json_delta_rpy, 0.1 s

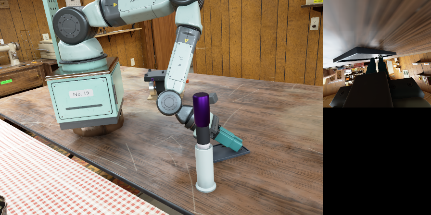R 445 -295 21, 79 -25 -56, 30 95 0, 11. Camera 243 -975 408, 0 94 -35, 99 -4 -10

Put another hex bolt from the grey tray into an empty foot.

{}
